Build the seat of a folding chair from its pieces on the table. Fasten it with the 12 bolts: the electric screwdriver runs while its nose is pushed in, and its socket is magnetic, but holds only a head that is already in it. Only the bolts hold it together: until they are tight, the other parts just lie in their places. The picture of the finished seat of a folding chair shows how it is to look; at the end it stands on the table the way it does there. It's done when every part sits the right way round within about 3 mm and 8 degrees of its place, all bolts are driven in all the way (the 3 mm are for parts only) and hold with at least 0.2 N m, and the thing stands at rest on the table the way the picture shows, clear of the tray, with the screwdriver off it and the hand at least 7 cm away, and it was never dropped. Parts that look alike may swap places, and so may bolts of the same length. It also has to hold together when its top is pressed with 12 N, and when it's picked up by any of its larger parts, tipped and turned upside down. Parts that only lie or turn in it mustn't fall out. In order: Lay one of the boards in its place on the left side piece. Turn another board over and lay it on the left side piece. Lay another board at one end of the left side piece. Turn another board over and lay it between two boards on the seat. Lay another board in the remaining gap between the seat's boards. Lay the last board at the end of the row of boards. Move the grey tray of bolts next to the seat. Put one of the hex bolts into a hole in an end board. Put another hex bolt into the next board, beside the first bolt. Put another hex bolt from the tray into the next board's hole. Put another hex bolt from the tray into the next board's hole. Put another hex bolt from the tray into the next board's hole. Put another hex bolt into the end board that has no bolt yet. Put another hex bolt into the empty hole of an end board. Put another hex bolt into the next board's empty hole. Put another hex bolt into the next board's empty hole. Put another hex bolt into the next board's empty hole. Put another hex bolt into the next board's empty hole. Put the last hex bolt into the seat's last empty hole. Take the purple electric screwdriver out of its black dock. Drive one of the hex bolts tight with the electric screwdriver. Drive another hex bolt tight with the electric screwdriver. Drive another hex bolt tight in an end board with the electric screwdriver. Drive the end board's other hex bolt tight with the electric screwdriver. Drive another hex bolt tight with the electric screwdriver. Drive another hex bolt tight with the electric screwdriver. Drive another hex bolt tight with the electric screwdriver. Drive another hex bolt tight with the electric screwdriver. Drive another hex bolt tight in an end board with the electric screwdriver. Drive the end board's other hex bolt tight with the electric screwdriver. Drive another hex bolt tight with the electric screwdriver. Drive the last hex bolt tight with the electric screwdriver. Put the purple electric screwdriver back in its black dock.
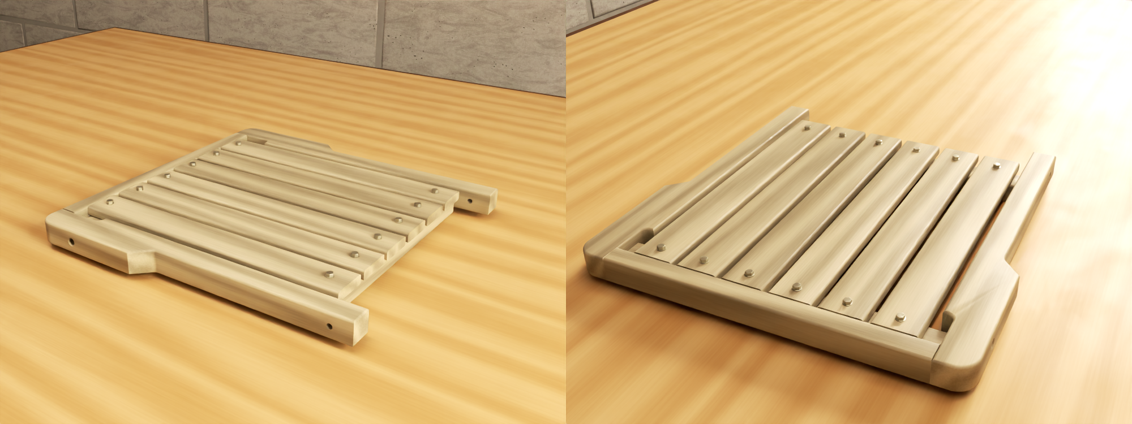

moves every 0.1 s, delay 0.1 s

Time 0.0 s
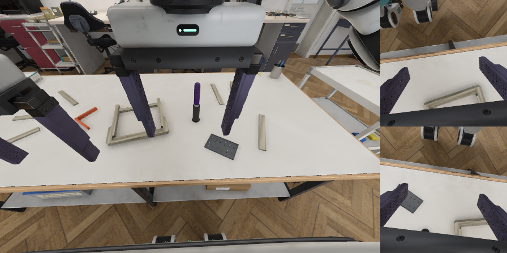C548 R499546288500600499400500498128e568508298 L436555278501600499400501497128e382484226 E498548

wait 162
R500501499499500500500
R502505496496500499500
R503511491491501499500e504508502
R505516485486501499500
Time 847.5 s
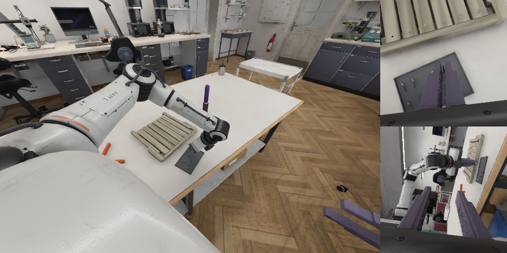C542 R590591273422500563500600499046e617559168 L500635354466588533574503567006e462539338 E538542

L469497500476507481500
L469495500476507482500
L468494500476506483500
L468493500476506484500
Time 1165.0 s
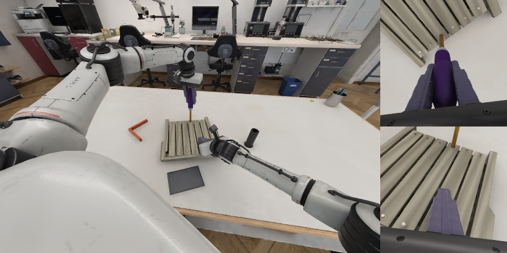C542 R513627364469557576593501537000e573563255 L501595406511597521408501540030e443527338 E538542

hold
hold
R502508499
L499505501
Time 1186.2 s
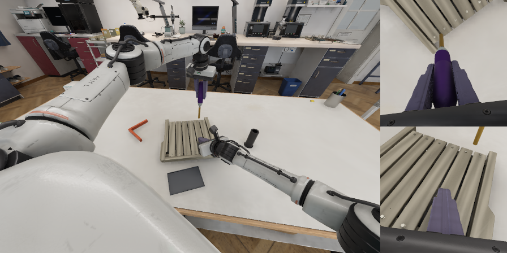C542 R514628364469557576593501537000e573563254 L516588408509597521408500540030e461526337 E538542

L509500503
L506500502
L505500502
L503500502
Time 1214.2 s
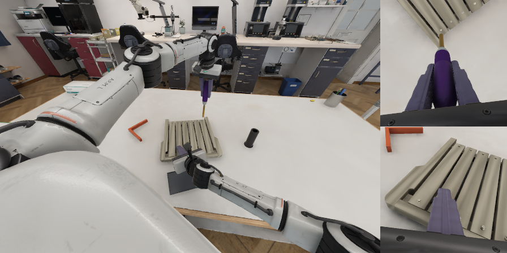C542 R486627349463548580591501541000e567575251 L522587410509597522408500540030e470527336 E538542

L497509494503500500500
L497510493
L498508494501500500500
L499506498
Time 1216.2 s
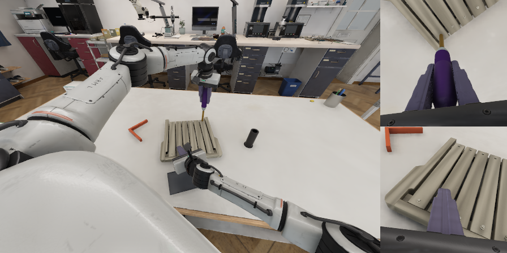C542 R486628349463548580591501541000e567576251 L521594407510596526408498540030e460527338 E538542

hold
hold
hold
L499508501
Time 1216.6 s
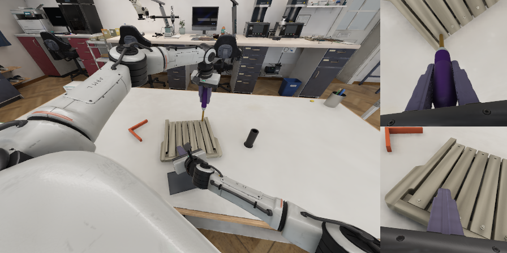C542 R486628349463548580591501541000e567576251 L521594407510596526408498540030e460527338 E538542

hold
hold
hold
hold
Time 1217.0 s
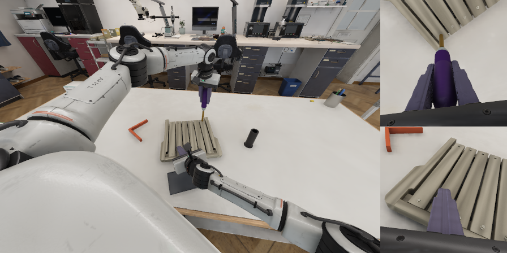C542 R486628349463548580591501541000e567576251 L521595407510596526408498540030e460527338 E538542

hold
L499508501
hold
hold
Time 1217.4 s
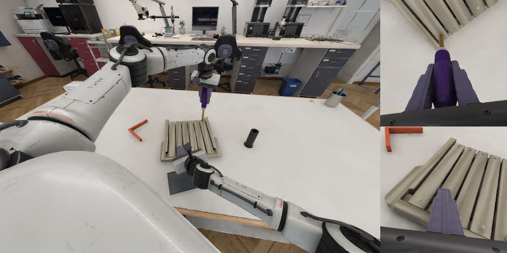C542 R486628349463548580591501541000e567576251 L521595407510596526408498540030e460527338 E538542

hold
hold
hold
hold
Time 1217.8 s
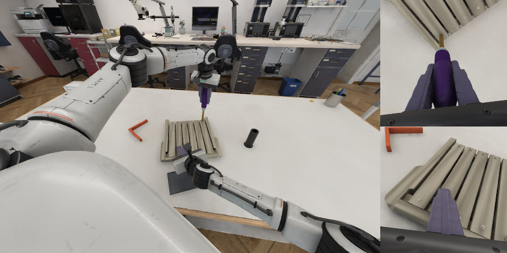C542 R486628349463548580591501541000e567576251 L521595407510596526408498540030e460527338 E538542

L499508501
hold
hold
hold
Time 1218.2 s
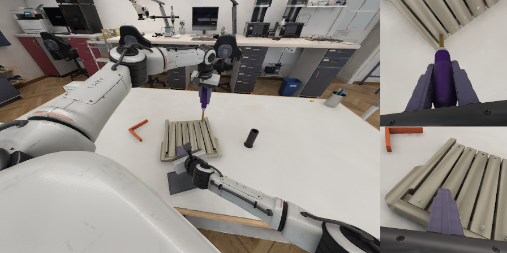C542 R486628349463548580591501541000e567576251 L521595407510596526408498540030e460528338 E538542

hold
L499508501
hold
hold
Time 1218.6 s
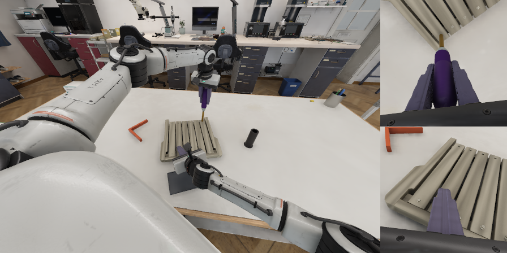C542 R486628349463548580591501541000e567576251 L521595407510596526408498540030e460528338 E538542

hold
L499508501
hold
hold
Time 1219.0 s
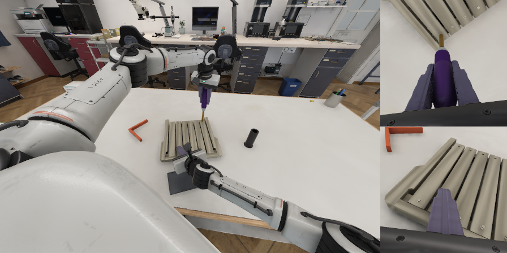C542 R486628349463548580591501541000e567576251 L521595407510596526408499540030e460528338 E538542

hold
hold
L499508501
hold
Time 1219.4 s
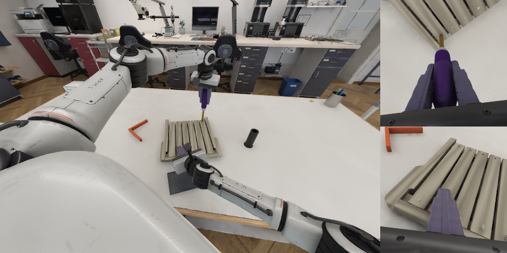C542 R486628349463548580591501541000e567576251 L521595407510596526408498540030e460528338 E538542

hold
hold
hold
hold
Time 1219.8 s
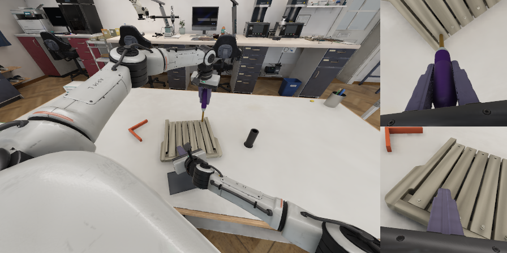C542 R486628349463548580591501541000e567576251 L521596407510596526408498540030e460528338 E538542

hold
L500507500
hold
hold
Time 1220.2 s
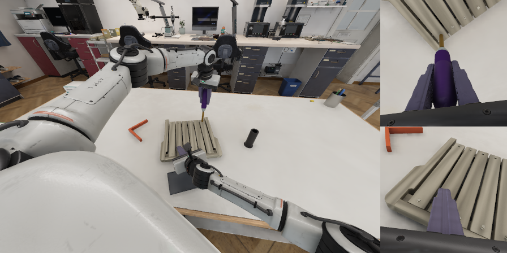C542 R486628349463548580591501541000e567576251 L521596407509596526408498540030e460528338 E538542

hold
hold
hold
hold
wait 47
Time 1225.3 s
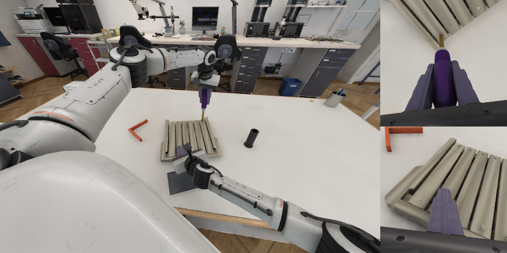C542 R486628349463548580591501541000e567576251 L521596407509596526408498540030e460528338 E538542

hold
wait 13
L499505501
L499499501
L499496501
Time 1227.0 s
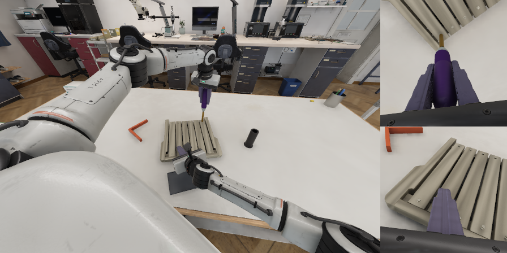C542 R486628349463548580591501541000e567576251 L521595407510596526408498540030e460528338 E538542

L499496501
L500493501
L500491500
L501491498
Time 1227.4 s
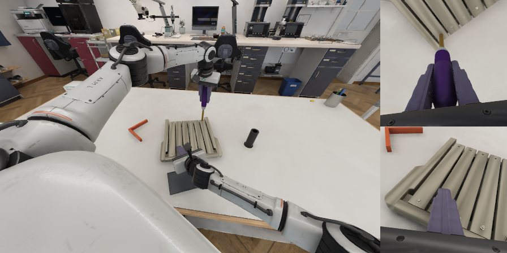C542 R486627349463548580591501541000e567575251 L521593406509596525408498540030e460527338 E538542

L500488493
L501489483
L503494470e480487499
L504500462
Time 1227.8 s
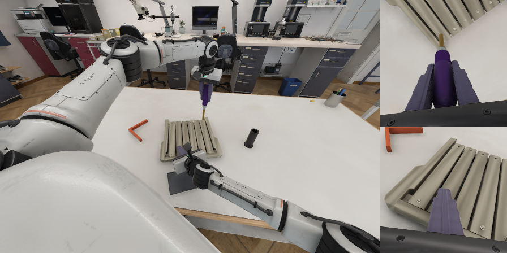C542 R486627349463548580591501541000e567575251 L521588400509596526408498540030e457524338 E538542

L505500458
L505500457
L505500457e489491498
L505500458
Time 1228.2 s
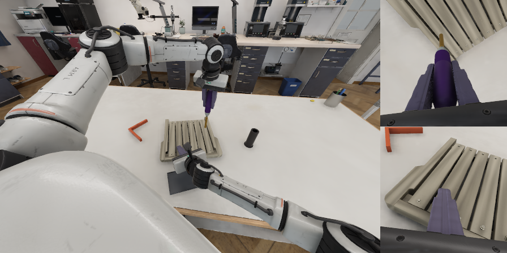C542 R486627349463548580591501541000e567575251 L523587381509596526408498540030e448519337 E538542

L505501458
L505500459
L504500461
L503500466e501493497
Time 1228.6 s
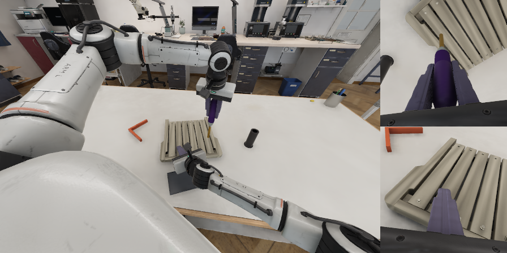C542 R486627349463548580591501541000e567575251 L526587363509596526408498540030e446516336 E538542

L503500474
L502500482
L501500489
L501501494
